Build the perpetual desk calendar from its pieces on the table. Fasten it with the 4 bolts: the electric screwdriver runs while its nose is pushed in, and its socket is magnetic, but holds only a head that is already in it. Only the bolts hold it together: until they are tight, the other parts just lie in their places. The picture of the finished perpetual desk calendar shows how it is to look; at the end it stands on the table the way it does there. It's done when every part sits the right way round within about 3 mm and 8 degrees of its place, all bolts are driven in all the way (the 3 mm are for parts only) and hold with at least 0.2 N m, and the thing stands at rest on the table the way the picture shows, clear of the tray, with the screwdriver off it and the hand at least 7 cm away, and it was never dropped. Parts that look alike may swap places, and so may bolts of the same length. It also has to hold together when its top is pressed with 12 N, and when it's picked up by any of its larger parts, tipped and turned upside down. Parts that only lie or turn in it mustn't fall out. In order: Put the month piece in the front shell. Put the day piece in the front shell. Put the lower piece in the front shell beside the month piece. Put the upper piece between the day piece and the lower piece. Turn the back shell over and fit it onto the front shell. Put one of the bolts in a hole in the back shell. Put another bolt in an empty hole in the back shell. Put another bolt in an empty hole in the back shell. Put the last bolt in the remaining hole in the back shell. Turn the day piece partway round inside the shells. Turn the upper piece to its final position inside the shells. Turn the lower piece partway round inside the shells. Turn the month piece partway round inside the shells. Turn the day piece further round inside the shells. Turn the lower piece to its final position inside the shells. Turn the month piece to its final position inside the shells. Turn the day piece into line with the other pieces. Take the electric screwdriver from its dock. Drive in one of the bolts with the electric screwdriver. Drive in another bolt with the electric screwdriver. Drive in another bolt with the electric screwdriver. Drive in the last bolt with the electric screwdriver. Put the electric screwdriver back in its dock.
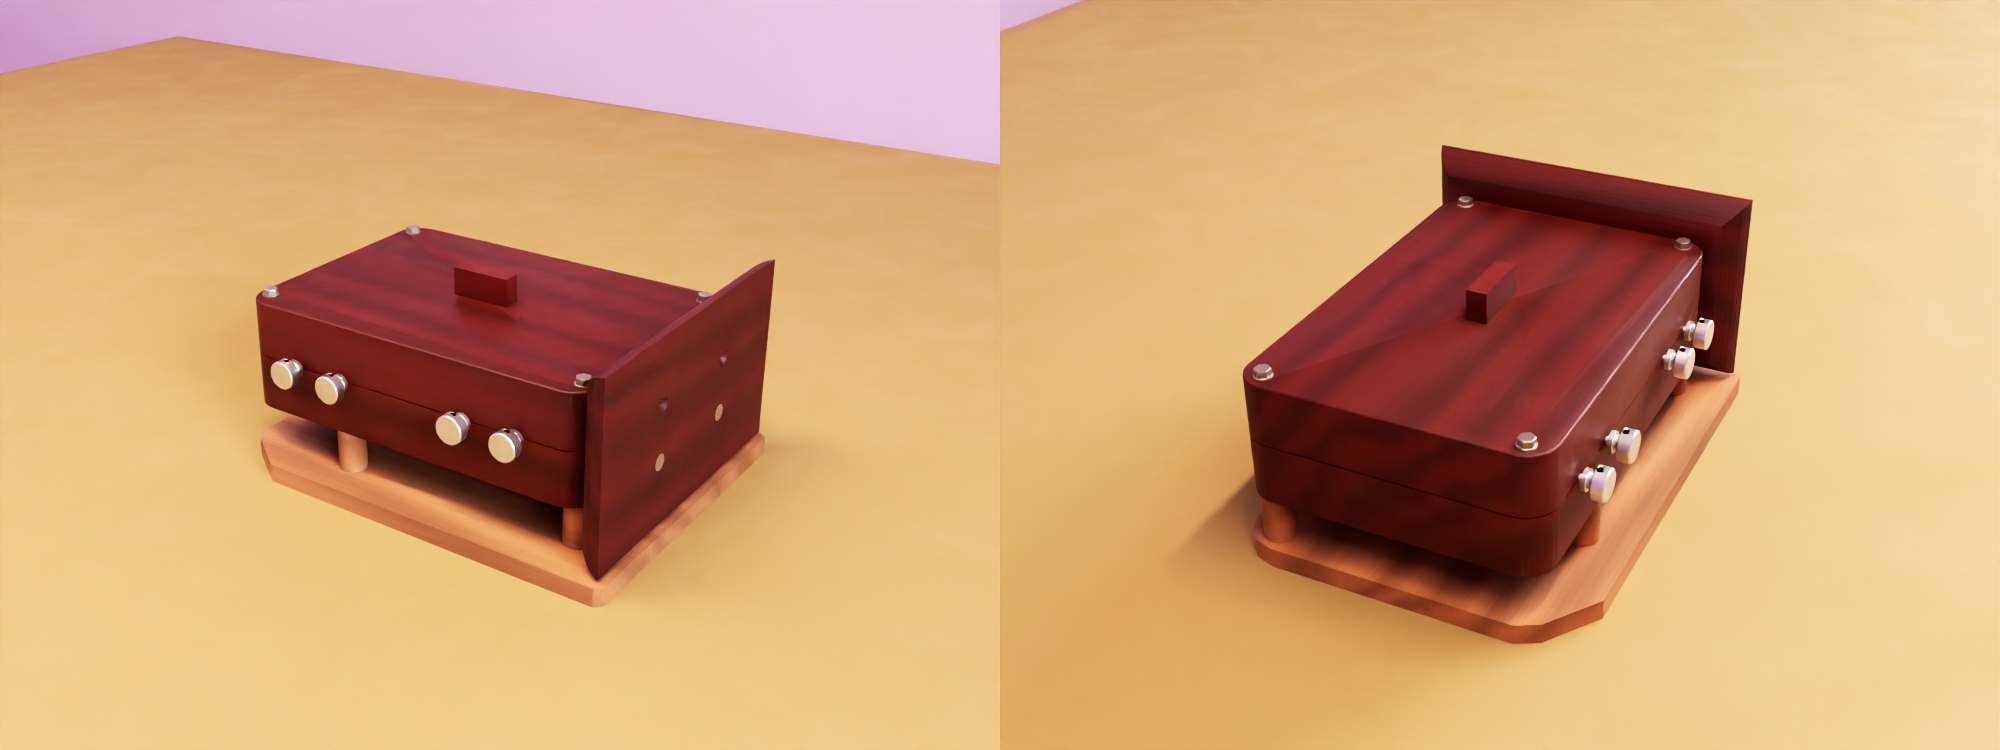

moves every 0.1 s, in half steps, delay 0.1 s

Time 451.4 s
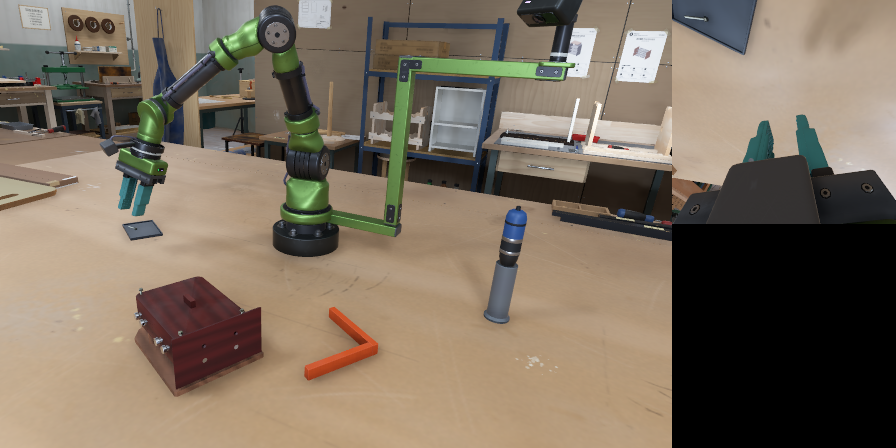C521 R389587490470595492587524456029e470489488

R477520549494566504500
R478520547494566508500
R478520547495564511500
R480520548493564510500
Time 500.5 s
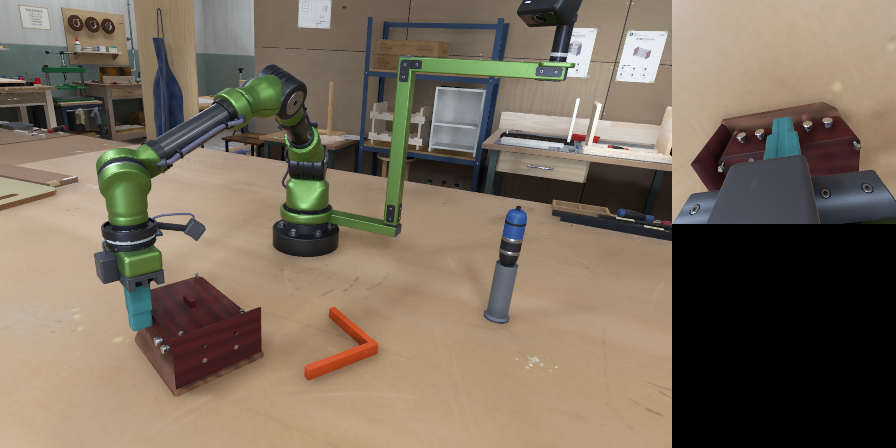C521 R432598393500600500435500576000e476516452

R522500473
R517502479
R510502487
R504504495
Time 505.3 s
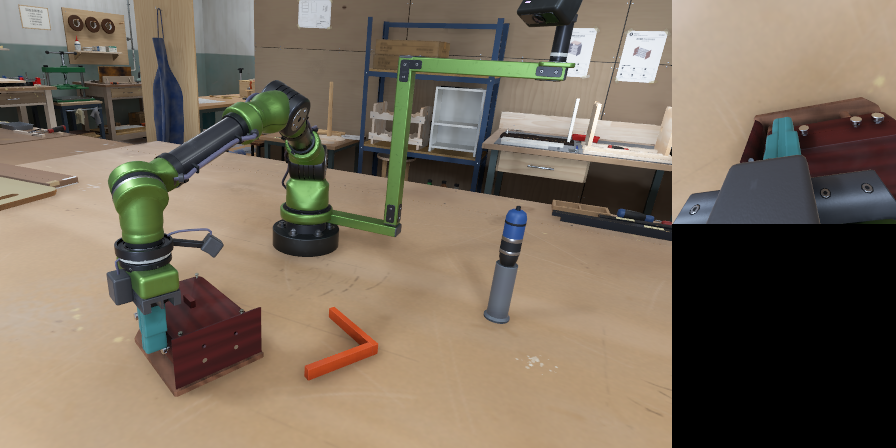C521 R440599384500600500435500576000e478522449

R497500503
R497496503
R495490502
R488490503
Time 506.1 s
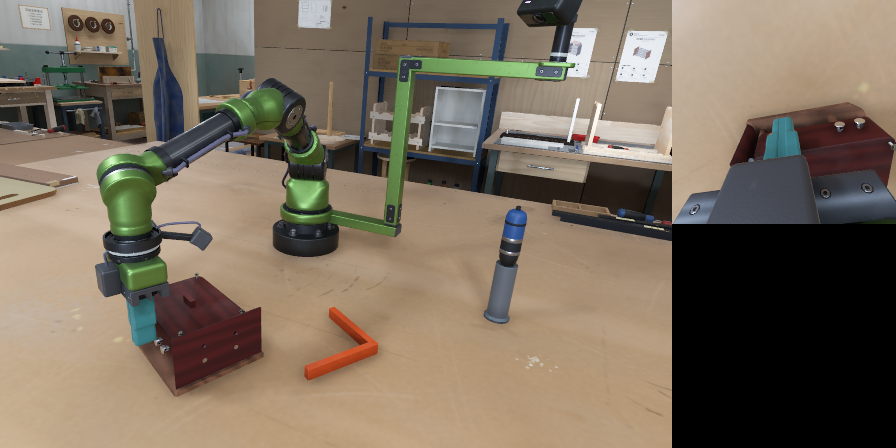C521 R435597386500600500435500576000e475521449

R462496512
R473496508
R483498504
R493500501
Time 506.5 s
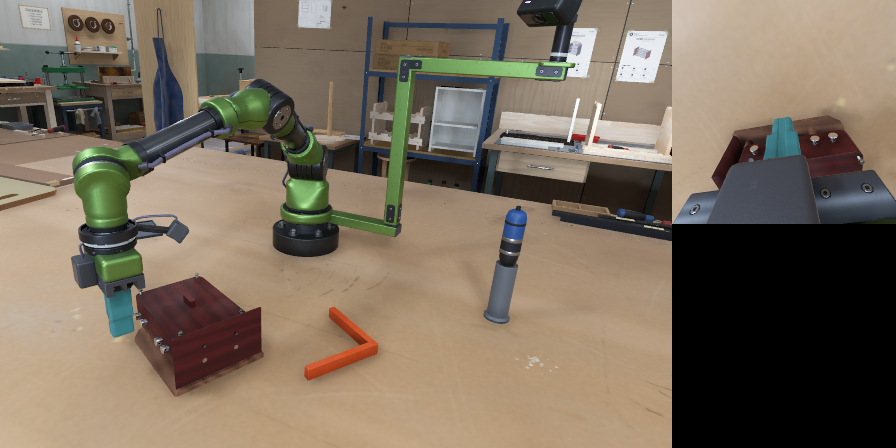C521 R427596388500600500435500576000e471521450

hold
hold
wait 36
R498500504
R498502510
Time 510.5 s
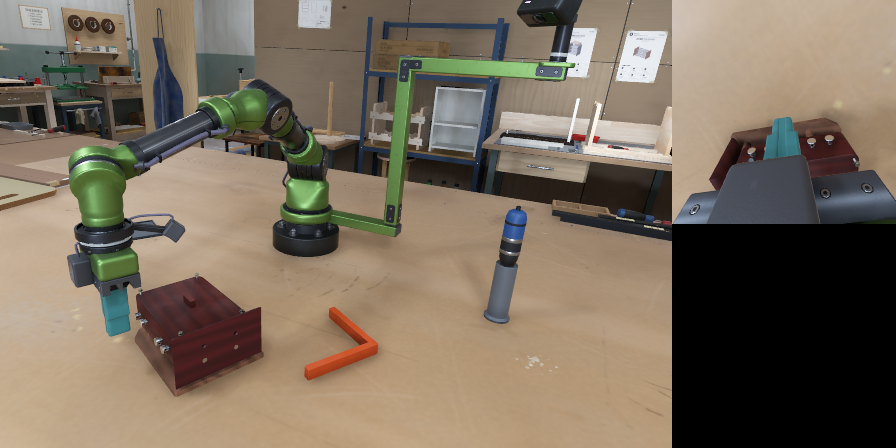C521 R426596388500600500435500576000e470522450

R497502518
R495500526
R492500534
R492504540
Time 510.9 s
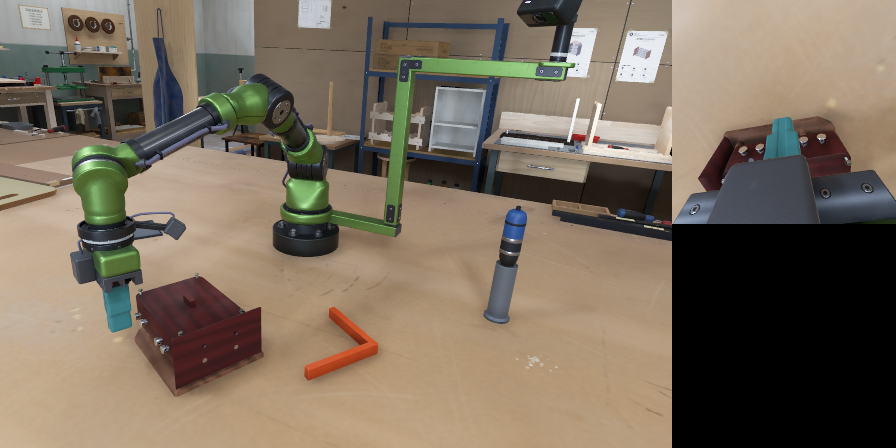C521 R425596392500600500436500576000e471519452

R491506542e510476513
R491504542
R494502534500498500500
R495502526
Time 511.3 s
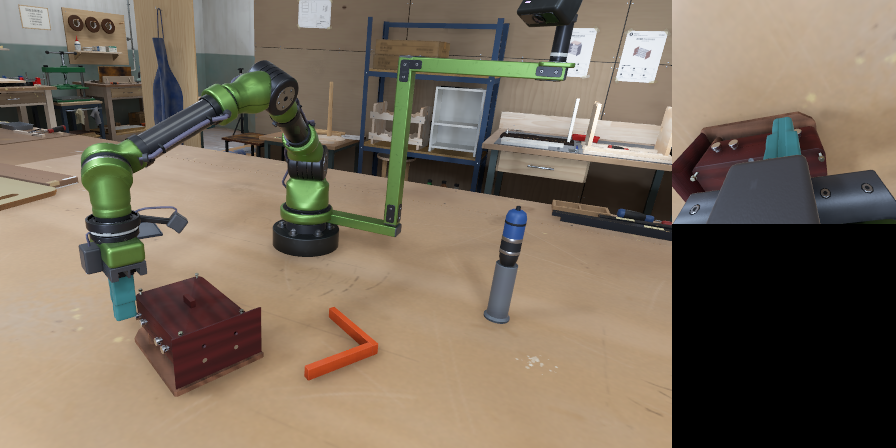C521 R423597401499600500435500576000e472513455

R497504516
R499504508
R499506502
R500508500
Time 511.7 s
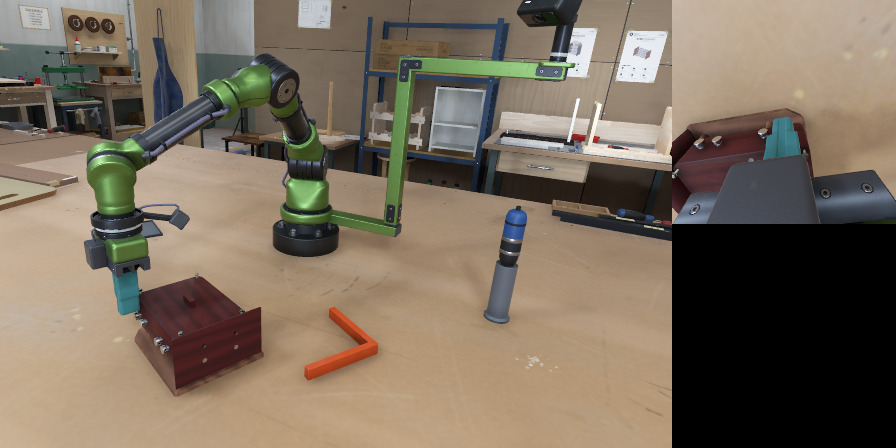C521 R423598405500600500435500576000e472511457

R500508500
hold
R501502498
R503504497
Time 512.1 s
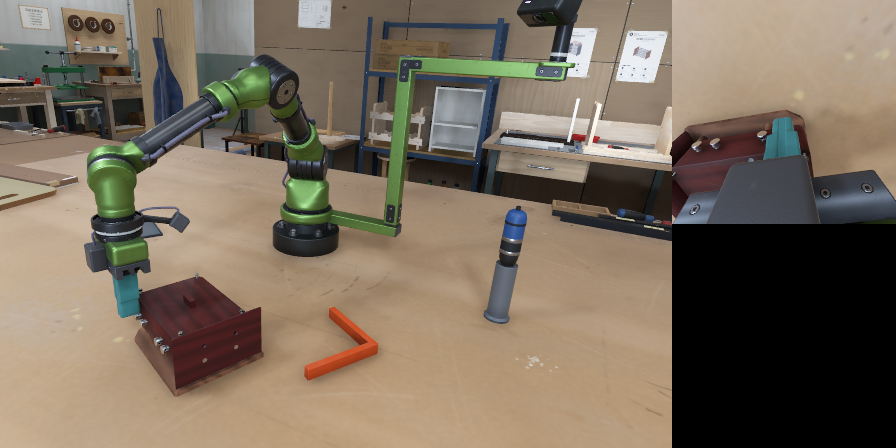C521 R423599405500600500435500576000e472511456

R505504493
R506504492
R508504492
R507504494
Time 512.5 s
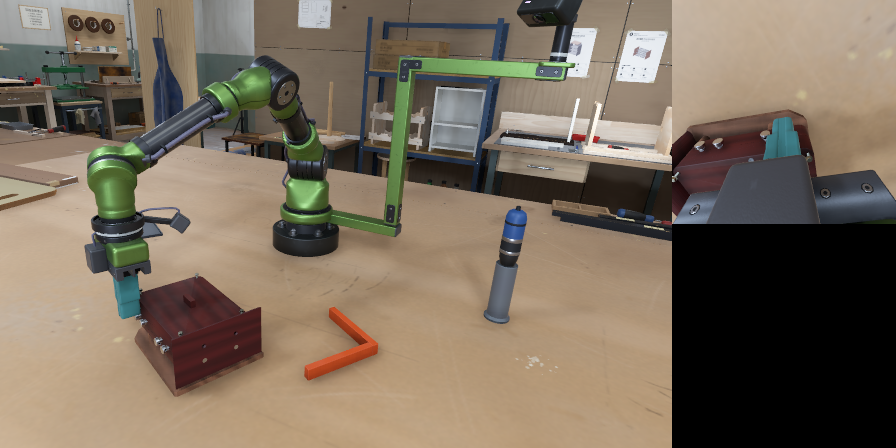C521 R423599404500600500435500576000e473512456

R504504495
R503502497
R503498499
R503492499
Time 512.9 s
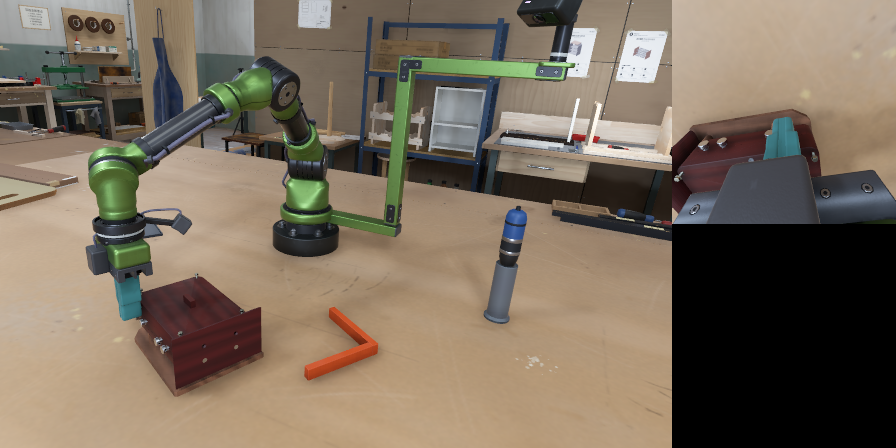C521 R424599403499600500435500576000e473512456

R505490493
R510494487
R517500479
R525500472
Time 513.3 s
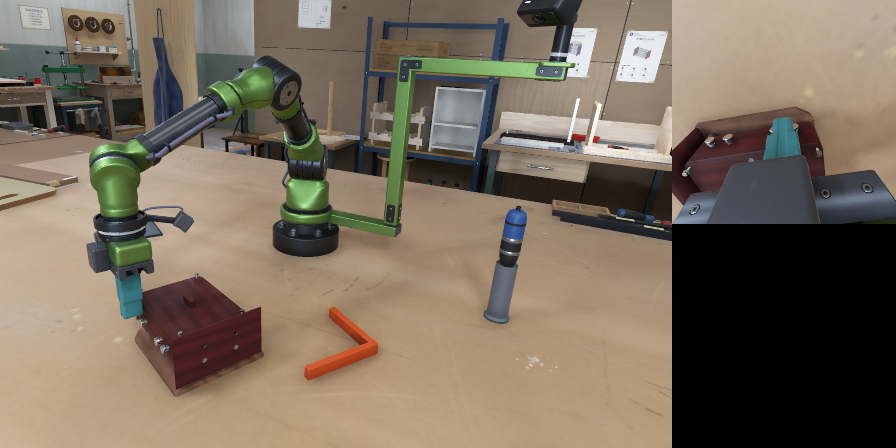C521 R425598402499600500435500576000e474512456

R529500467
R530500465
R529500467
R529500467
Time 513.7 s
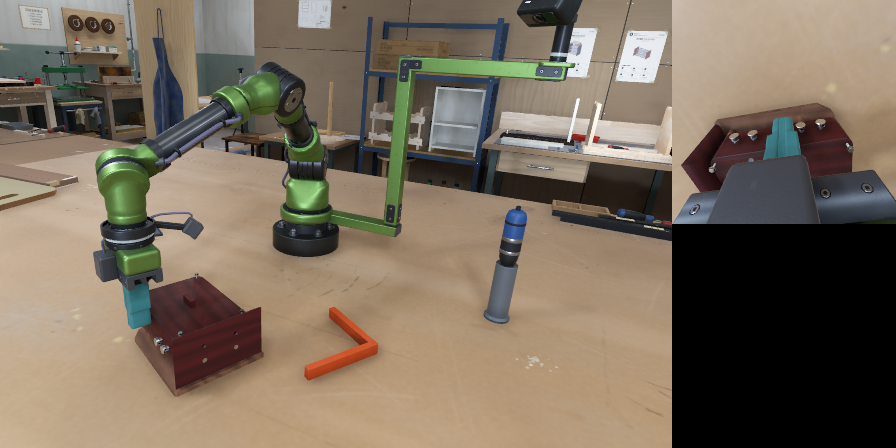C521 R431598395500600500435500576000e476515453

R527500468
R522500473
R517502481
R509502489
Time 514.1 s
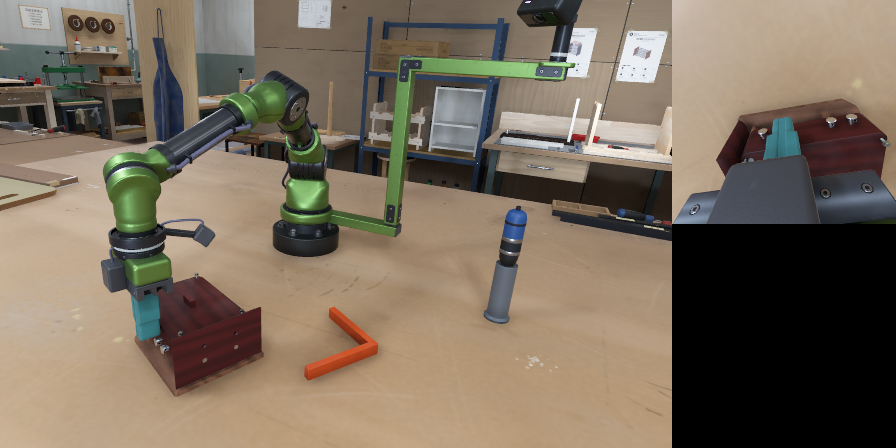C521 R437598388499600500435500576000e477518451

R504504495
R503506499
R500508500
R500506500
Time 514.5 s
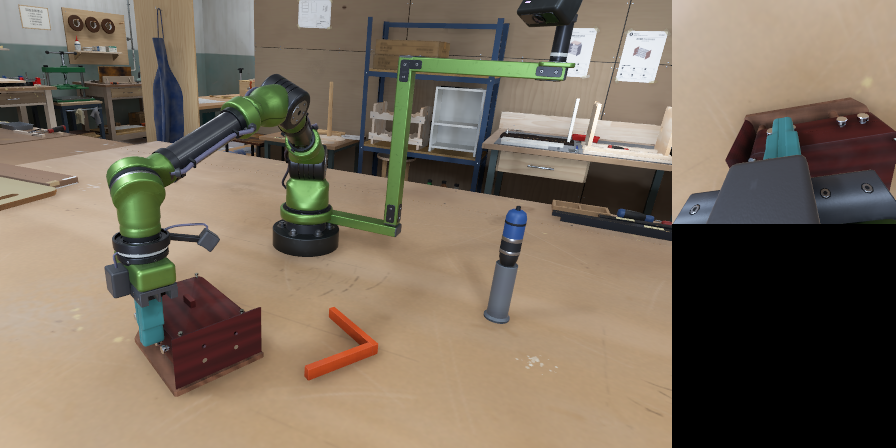C521 R438599387499600500435500576000e478519450

R499504502
hold
R496504505
R493504506
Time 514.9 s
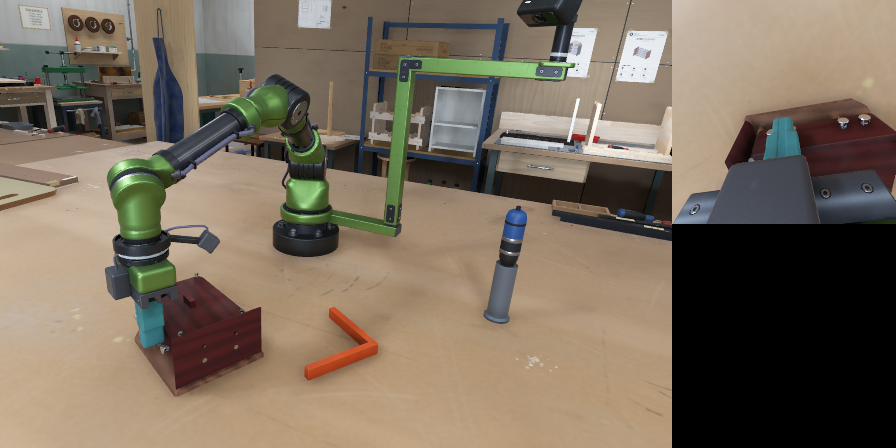C521 R438599387499600499435500576000e478519450

R492504509
R491504511
R492504509
R493504506
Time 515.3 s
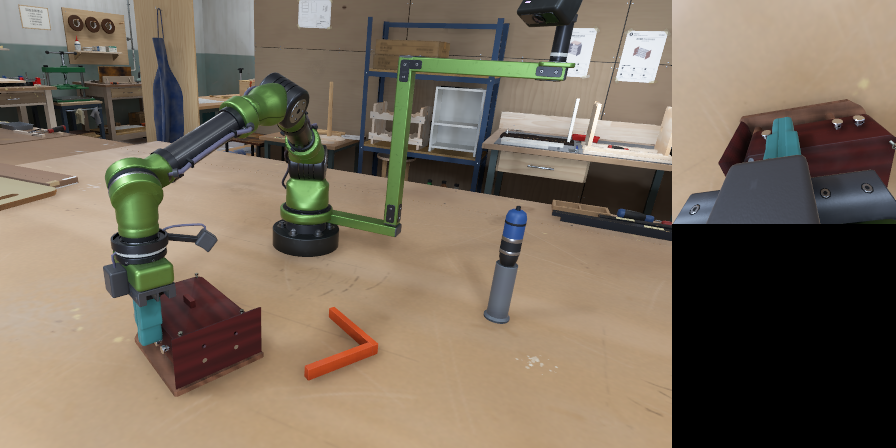C521 R437599388500600499435500576000e477518450

R496502505
hold
R497498501
R499492497
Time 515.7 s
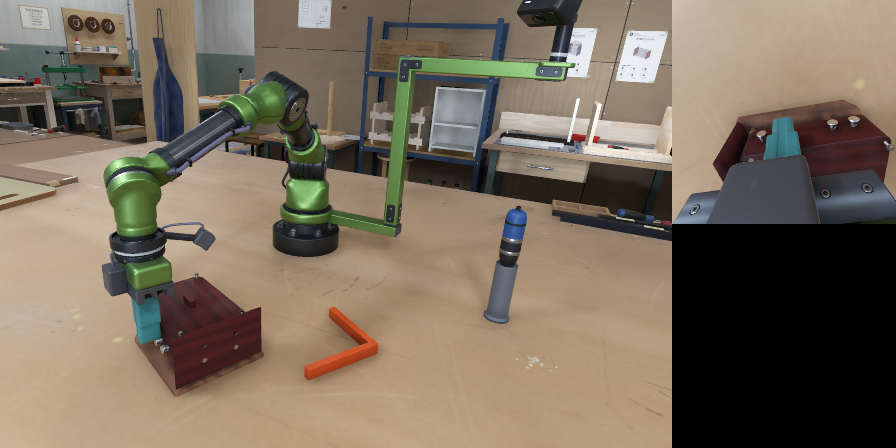C521 R436599389500600499435500576000e477518451

R506490492
R513494486
R518498477
R522500473
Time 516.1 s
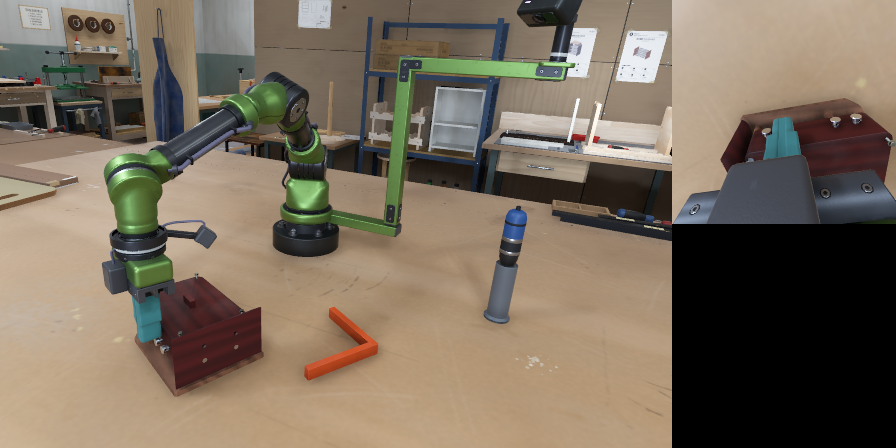C521 R438598387500600500435500576000e477518450

R518502477
R511502485
R506504492
R503508497
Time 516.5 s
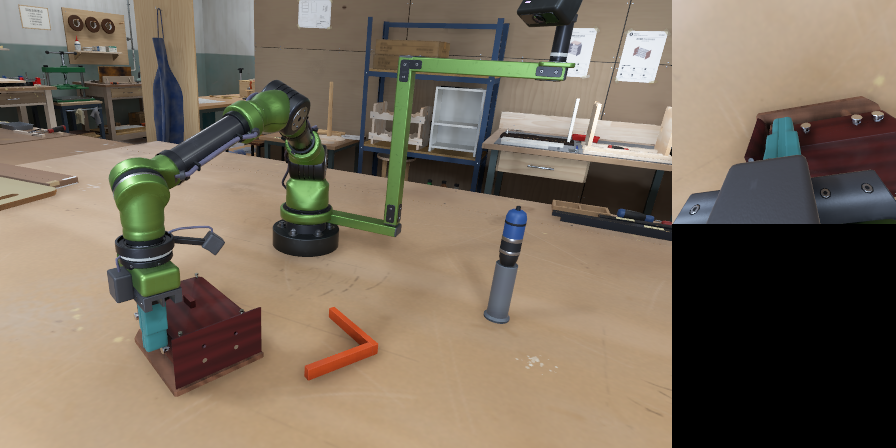C521 R441598383499600500435500576000e478522448

R500508500
R499506502
R499504502
hold
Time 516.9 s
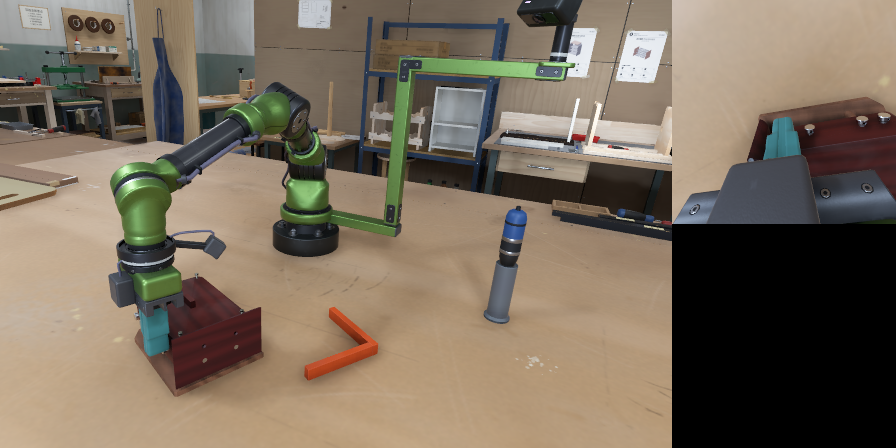C521 R442599382500600499435500576000e478522448

R498504506
R494504508
R494504508
R494504508
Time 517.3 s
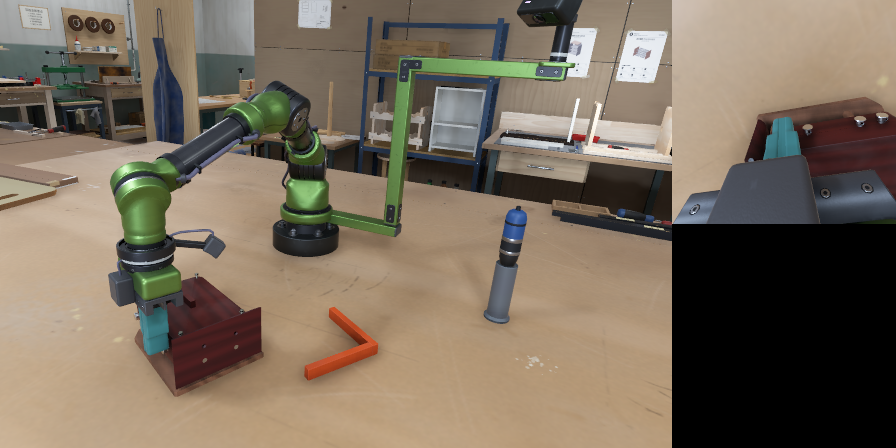C521 R441599383500600499435500576000e478522448

hold
R498500504
R499496502
R499492502
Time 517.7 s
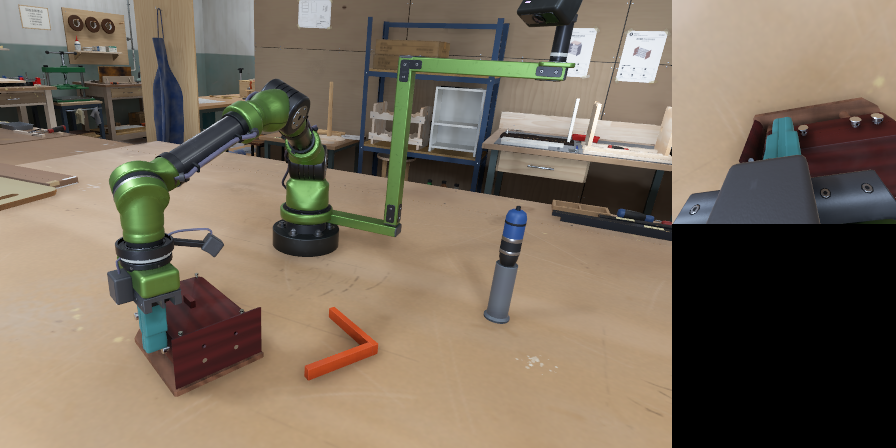C521 R440599384500600499435500576000e478521449

R500492500
hold
hold
hold
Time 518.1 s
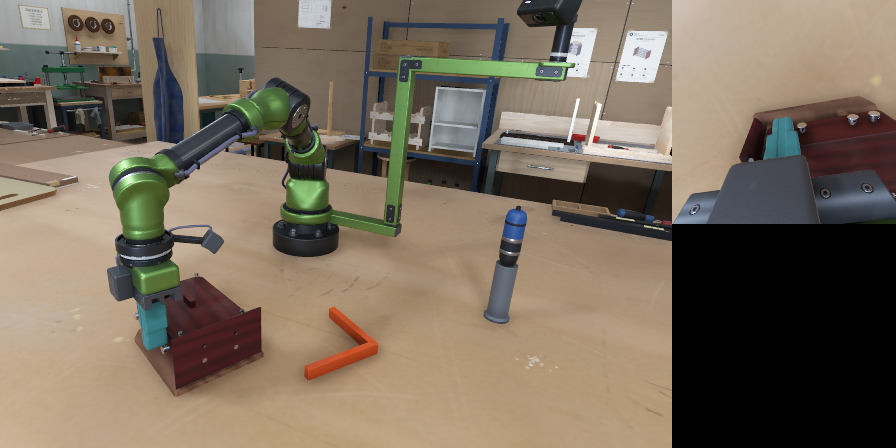C521 R441598384500600500435500576000e478520449

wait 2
R497500501
R495500502
R490498504
R480496507
R470494509
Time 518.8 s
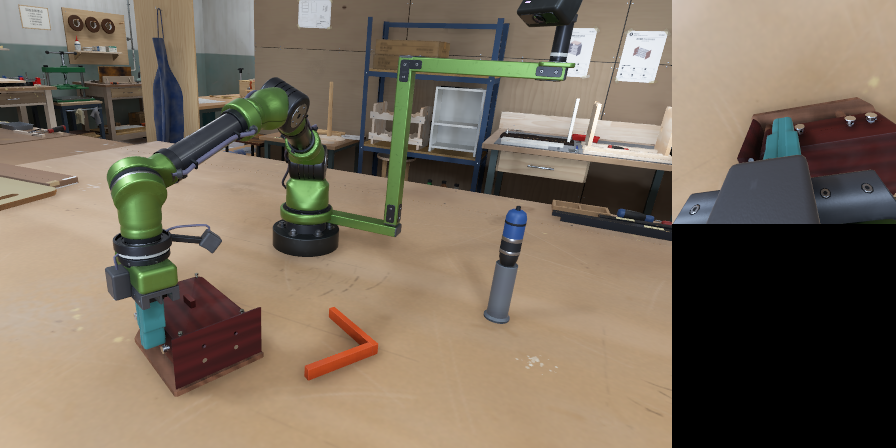C521 R439598385499600500435500576000e477520449

R461494510
R456496512
R460496511
R467496510
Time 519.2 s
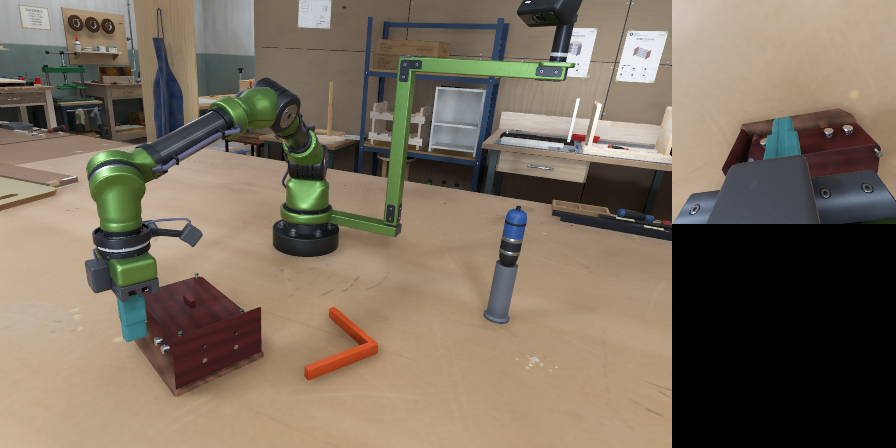C521 R431597387500600500435500576000e473521450

R477498508
R487498505
hold
hold
